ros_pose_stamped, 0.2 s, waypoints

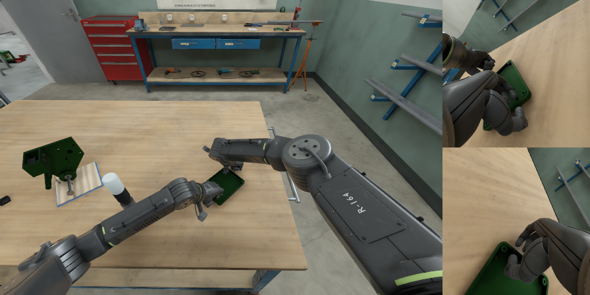R 612 -37 6, -10 9 -99, 71 -69 -14, 9, tips 15 24 90, 15 54 92, 5 36 63, -8 34 55, -18 32 50. L 470 28 7, 6 -6 -100, -70 70 -9, 9, tips 15 -24 90, 15 -55 92, 5 -36 62, -8 -34 55, -18 -33 50. Base. Camera 137 1 607, 72 0 -69, 0 -100 0
right_pose: {position: {x: 0.6115, y: -0.0366, z: 0.0065}, orientation: {x: -0.920, y: -0.386, z: 0.029, w: 0.063}}
right_gripper: {position: 0.0091}
right_thumb: {thumb_x: 0.0149, thumb_y: 0.0237, thumb_z: 0.0900}
right_index: {index_x: 0.0149, index_y: 0.0545, index_z: 0.0916}
right_middle: {middle_x: 0.0050, middle_y: 0.0363, middle_z: 0.0625}
right_ring: {ring_x: -0.0084, ring_y: 0.0336, ring_z: 0.0552}
right_little: {little_x: -0.0176, little_y: 0.0325, little_z: 0.0496}
left_pose: {position: {x: 0.4699, y: 0.0280, z: 0.0068}, orientation: {x: -0.382, y: 0.923, z: -0.041, w: 0.017}}
left_gripper: {position: 0.0089}
left_thumb: {thumb_x: 0.0145, thumb_y: -0.0242, thumb_z: 0.0902}
left_index: {index_x: 0.0145, index_y: -0.0551, index_z: 0.0919}
left_middle: {middle_x: 0.0054, middle_y: -0.0364, middle_z: 0.0625}
left_ring: {ring_x: -0.0082, ring_y: -0.0336, ring_z: 0.0555}
left_little: {little_x: -0.0182, little_y: -0.0329, little_z: 0.0498}
base: {forward: 0.0000, left: 0.0000, turn_left: 0.000}

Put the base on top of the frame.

right_pose: {position: {x: 0.6117, y: -0.0369, z: 0.0016}, orientation: {x: -0.920, y: -0.385, z: 0.028, w: 0.063}}
right_gripper: {position: 0.0088}
right_thumb: {thumb_x: 0.0148, thumb_y: 0.0240, thumb_z: 0.0896}
right_index: {index_x: 0.0151, index_y: 0.0545, index_z: 0.0914}
right_middle: {middle_x: 0.0050, middle_y: 0.0363, middle_z: 0.0627}
right_ring: {ring_x: -0.0084, ring_y: 0.0337, ring_z: 0.0552}
left_pose: {position: {x: 0.4707, y: 0.0276, z: 0.0031}, orientation: {x: -0.383, y: 0.923, z: -0.041, w: 0.017}}
left_gripper: {position: 0.0086}
left_thumb: {thumb_x: 0.0145, thumb_y: -0.0241, thumb_z: 0.0903}
left_index: {index_x: 0.0146, index_y: -0.0544, index_z: 0.0918}
left_middle: {middle_x: 0.0053, middle_y: -0.0367, middle_z: 0.0617}
left_ring: {ring_x: -0.0082, ring_y: -0.0338, ring_z: 0.0553}
left_little: {little_x: -0.0181, little_y: -0.0330, little_z: 0.0494}
